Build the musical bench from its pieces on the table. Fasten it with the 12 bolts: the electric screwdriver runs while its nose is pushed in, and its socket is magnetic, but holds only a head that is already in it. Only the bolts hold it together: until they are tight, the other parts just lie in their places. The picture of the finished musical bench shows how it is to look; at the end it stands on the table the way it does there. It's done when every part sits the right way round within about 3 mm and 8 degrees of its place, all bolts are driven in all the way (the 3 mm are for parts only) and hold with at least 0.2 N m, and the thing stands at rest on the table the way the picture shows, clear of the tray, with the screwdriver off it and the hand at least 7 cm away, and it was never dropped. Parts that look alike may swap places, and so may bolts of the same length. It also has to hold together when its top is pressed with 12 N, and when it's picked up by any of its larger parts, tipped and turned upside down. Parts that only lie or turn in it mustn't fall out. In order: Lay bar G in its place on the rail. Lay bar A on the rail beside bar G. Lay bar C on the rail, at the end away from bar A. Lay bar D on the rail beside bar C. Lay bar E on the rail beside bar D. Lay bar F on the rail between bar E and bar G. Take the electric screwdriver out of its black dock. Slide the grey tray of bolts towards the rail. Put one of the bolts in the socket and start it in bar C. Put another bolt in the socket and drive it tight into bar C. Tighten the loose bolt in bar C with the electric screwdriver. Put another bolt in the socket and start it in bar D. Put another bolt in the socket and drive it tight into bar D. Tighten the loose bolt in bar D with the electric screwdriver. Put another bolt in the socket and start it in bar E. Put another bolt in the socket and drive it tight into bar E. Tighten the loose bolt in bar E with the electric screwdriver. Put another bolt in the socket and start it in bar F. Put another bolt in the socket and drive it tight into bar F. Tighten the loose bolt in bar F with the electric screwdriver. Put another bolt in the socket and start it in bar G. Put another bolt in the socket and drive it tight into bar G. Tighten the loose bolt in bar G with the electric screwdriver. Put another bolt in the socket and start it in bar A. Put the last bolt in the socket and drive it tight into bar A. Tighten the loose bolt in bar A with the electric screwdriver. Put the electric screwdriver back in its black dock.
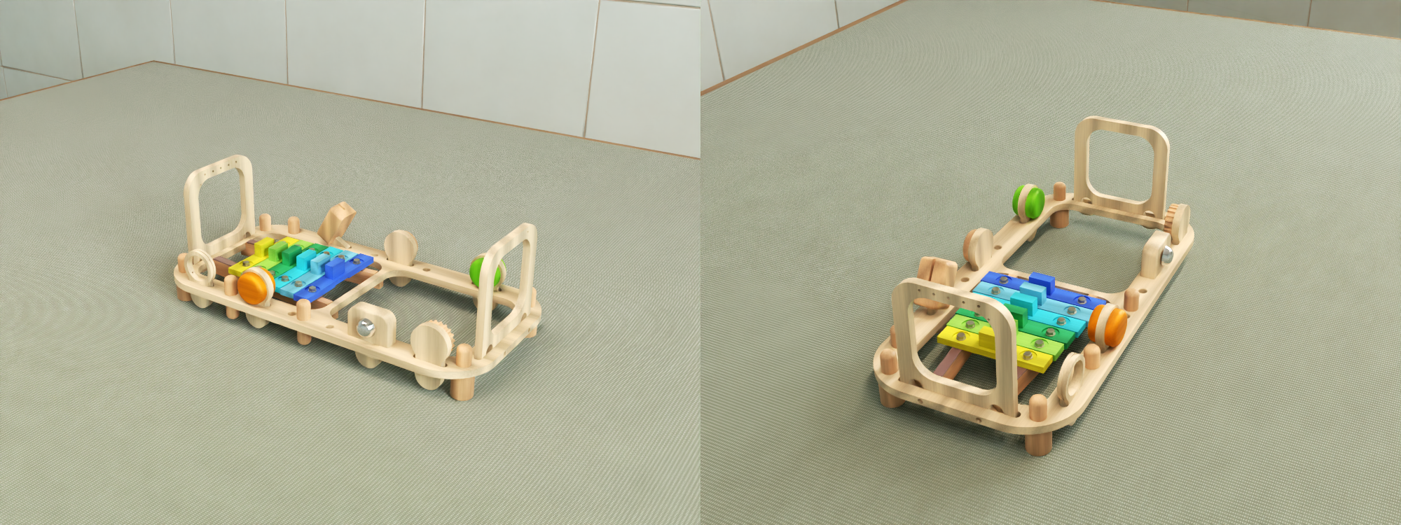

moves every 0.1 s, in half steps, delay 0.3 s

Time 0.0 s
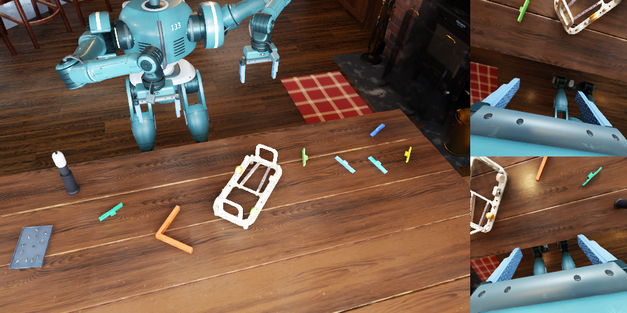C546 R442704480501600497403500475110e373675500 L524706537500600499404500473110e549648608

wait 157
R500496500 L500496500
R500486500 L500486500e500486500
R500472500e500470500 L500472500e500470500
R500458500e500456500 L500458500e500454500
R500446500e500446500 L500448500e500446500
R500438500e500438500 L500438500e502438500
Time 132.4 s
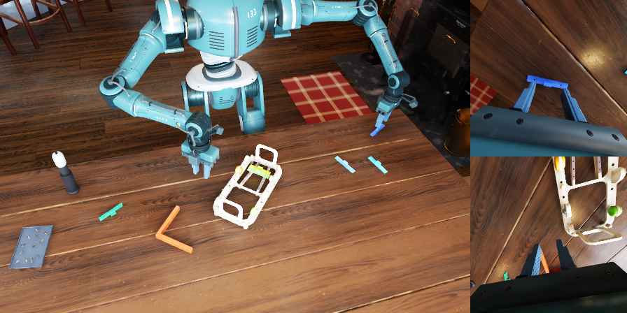C546 R475738450502600503588500452031e409682484 L660764545500600499430500429046e627665599

L498518500
L498520500
L500518500
L500514498
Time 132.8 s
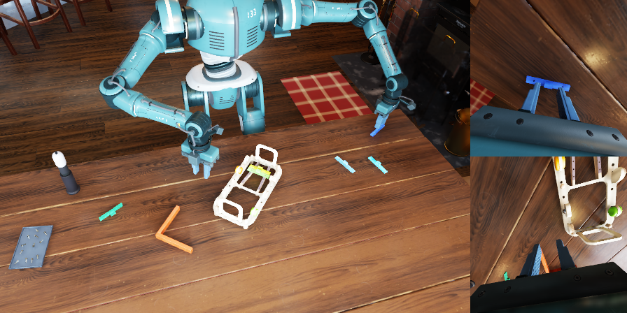C546 R475738450502600503588500452031e409682484 L659768546501600499430500429034e627666598

L502510500
hold
hold
hold
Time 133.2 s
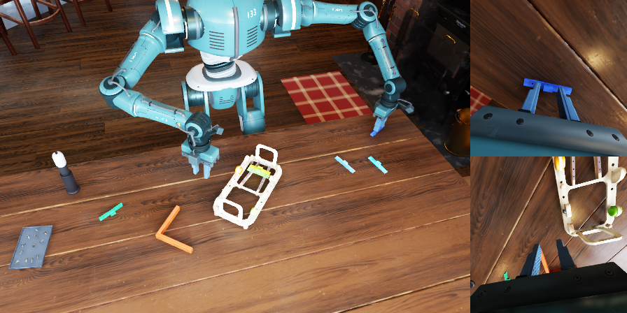C546 R475738450502600503588500452031e409682484 L659771546501600499430500429034e627668596

L500500500500500500466
L500502500
hold
hold
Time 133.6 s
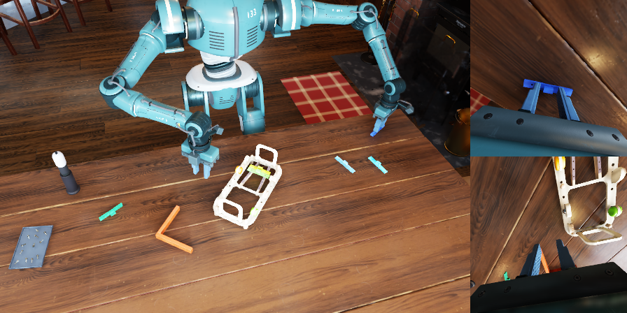C546 R475738450502600503588500452031e409682484 L659772546501600499430500429034e627669596

hold
hold
hold
hold
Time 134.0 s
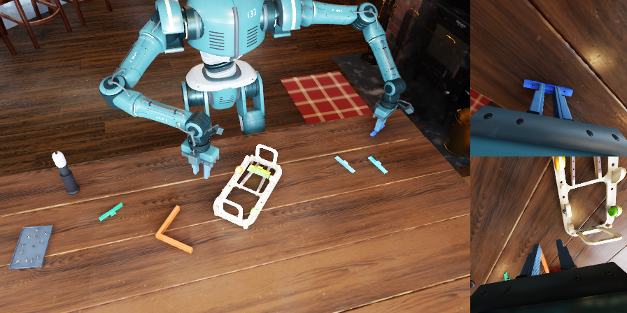C546 R475738450502600503588500452031e409682484 L659772546501600499430500429017e627669596

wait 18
R497500505 L500498500
R490500512500502500500 L500492500
R476500525500506500500 L496482499
R462498538500508500500 L489470494500502500500
R447498551500510500500 L475462486500508500500
R437500563500512500500 L457458476500512500500
R430502570500512500500 L438460465500516500500
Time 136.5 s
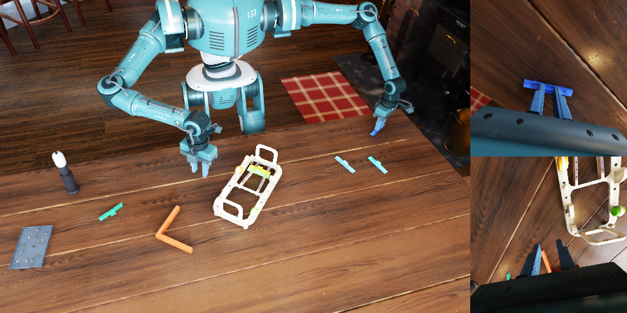C546 R473738453502600503587500451031e406682485 L659771546501600499430500429017e627668597

R430500572502512500500 L424466453500520502500
R435500567502512500500 L415472447500522502500
R442500560502512500500 L408476444500522500500
R456500545500510500500 L406476447500524500500
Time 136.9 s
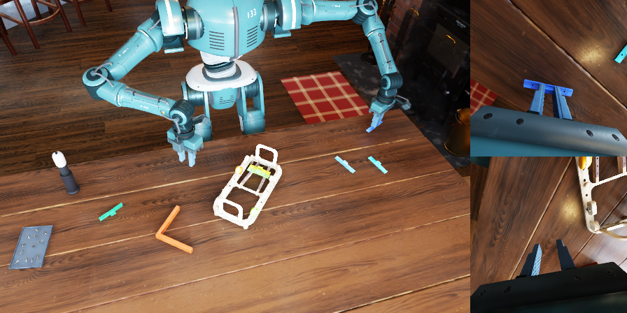C546 R460738465502600502583499444031e392680494 L650762541501600499424500435017e627664600

R470498532500506502500 L408476446500524502500
R483498519 L410476446500524502500e505516460
L410476444500524500500
R500500500502500500500 L410474444500524500500
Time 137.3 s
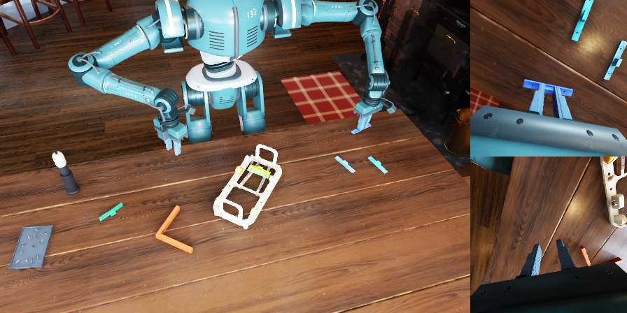C546 R448737478503600502578499437031e380675506 L632757529501600499414500448017e627666597

R500502500 L408478444500522502500
L408478442500522500500
L408478444500524500500e494526426
L406478447500524500500
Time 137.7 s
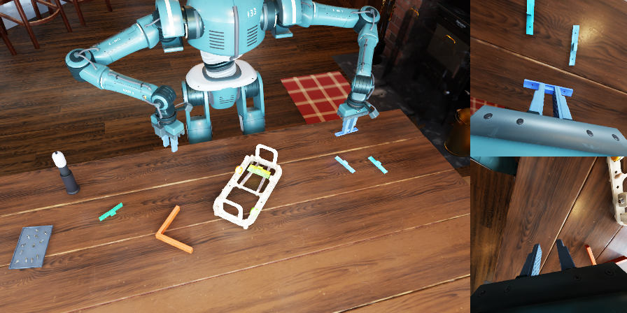C546 R446737480502600502577500436031e378673508 L613751518500600499407500464017e628670588

L409478448500524500500
L409476448500524502500
L410476446500524502500
L410476444500522500500
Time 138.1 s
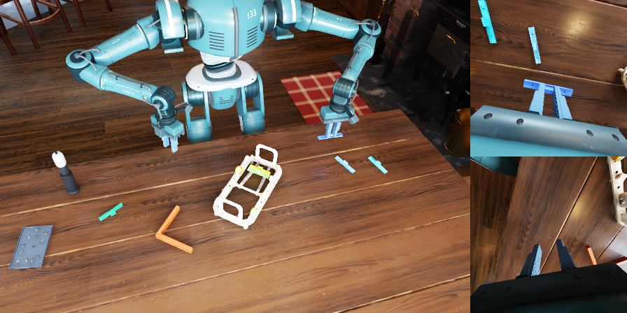C546 R446737480502600503577500436031e378674508 L593747506500600499402500480017e626676572

L410478444498524500500
L410484446498524500500e451506414
L410490444500524500500
L408496444500524500500
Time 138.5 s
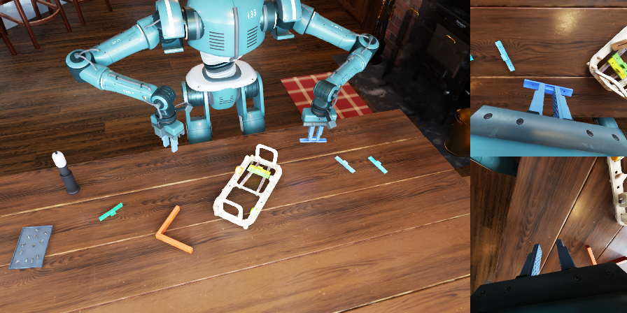C546 R446737480502600503577500436031e378674508 L574742494500600500400500498017e620681554

L408502446500524500500
L408506444498524500500
L408512442498524500500
L410518444498524500500
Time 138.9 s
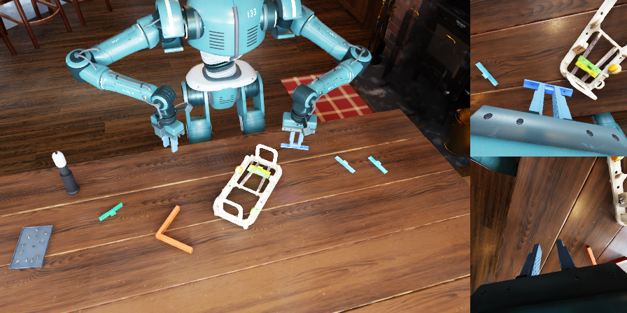C546 R446737480502600503577500436031e378674508 L555739483500600500401500515017e608682536

L413524447498522500500e417502447
L422530452498520500500
L433532460500518500500
L450532471500512502500
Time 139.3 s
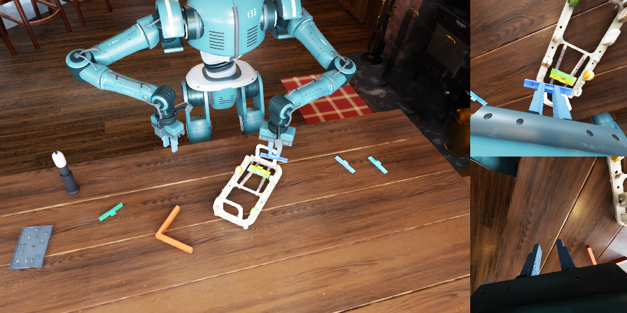C546 R446737480502600503577500436031e378674508 L535742471500600500405500532017e592685521

L466528480498508502500
L484520489498504500500
hold
hold
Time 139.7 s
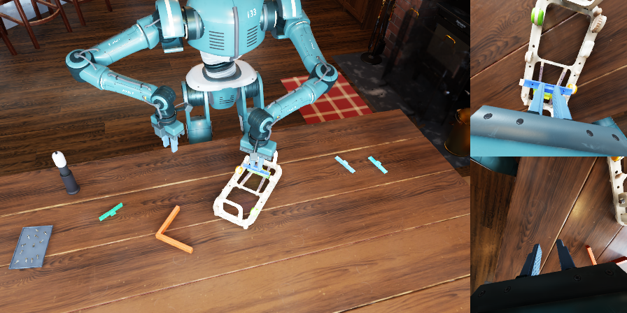C546 R446737480502600503577500436031e378674508 L521748462500600500410500544017e576686514

hold
L500500500
hold
hold
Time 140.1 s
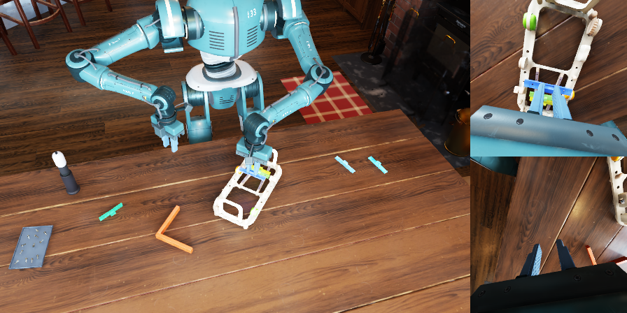C546 R446737480502600503577500436031e378674508 L519750461499600499411500546017e573687513

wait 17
L500502500
L500508500
L500516500
L500526498
L497532496
L497538496500502500500
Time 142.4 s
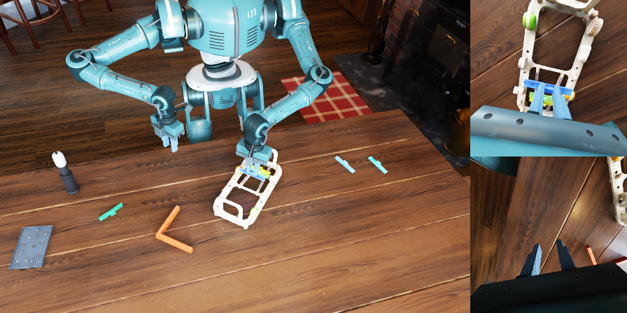C546 R446737480502600503577500436031e378674508 L519752461499600499411500546017e573687513

L498536498
L500532500
L500526500
L502520500
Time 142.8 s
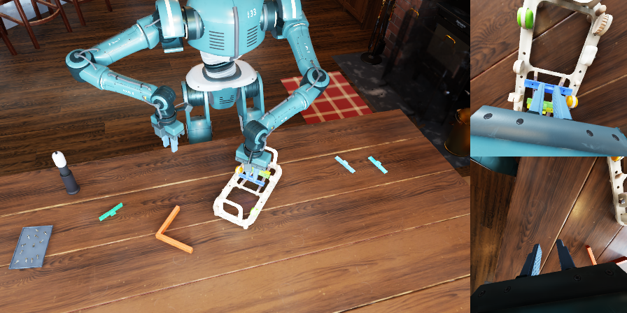C546 R446737480502600503577500436031e378674508 L518759460500600499411500546017e571690514

L500512500
L500506500
L500504502
hold
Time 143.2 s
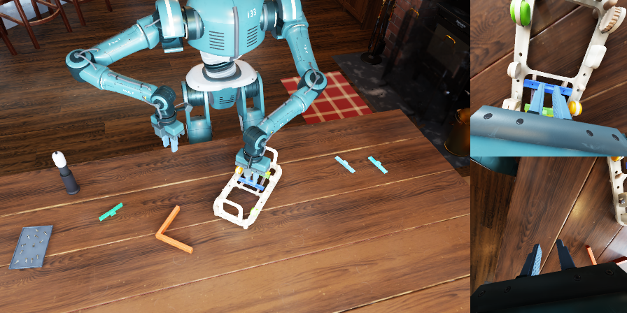C546 R446737480502600503577500436031e378674508 L518764460500600499411500546017e569693515

L500500500
hold
hold
hold
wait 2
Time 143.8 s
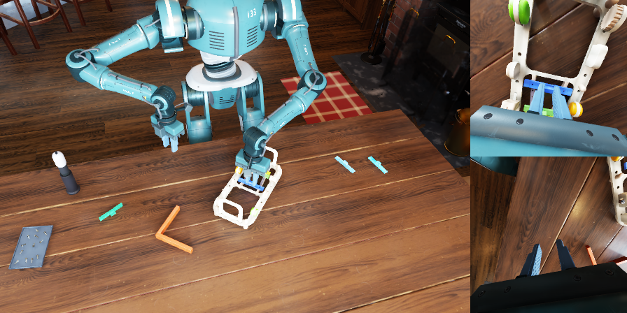C546 R446737480502600503577500436031e378674508 L518764460500600499411500546017e569693515

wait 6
L500502500
L500504500
L500506500
L500506500
L500500500
hold
hold
hold
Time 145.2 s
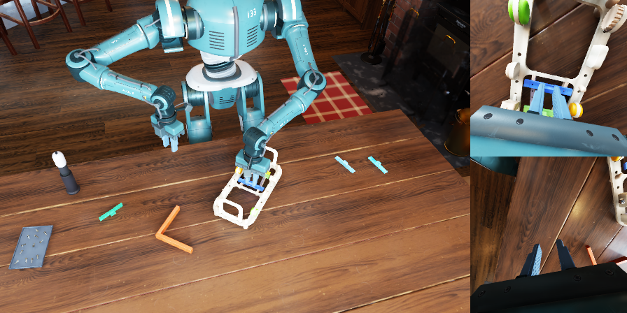C546 R446737480502600503577500436031e378674508 L518765460499600499411500546017e569693515

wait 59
L500498502
L501498504
L501500504
L500502502
hold
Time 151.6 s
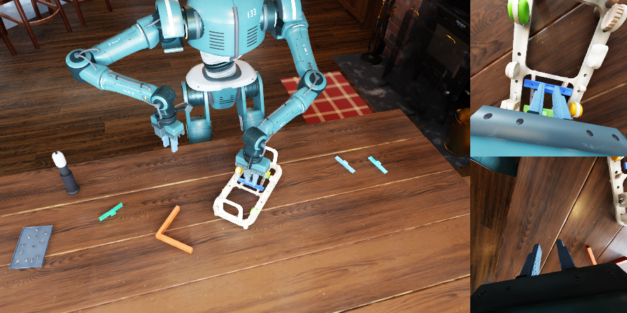C546 R446737480502600503577500436031e378674508 L518764461499600499411500546017e569693515

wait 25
L500500498
hold
L500500498
hold
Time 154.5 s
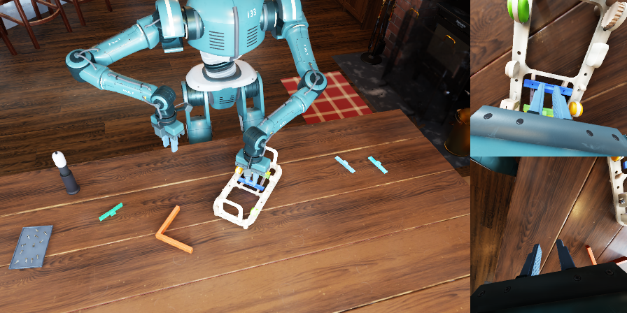C546 R446737480502600503577500436031e378674508 L518765461499600499411500546017e570693515

hold
L500502500
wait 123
L500502500500500500514
hold
hold
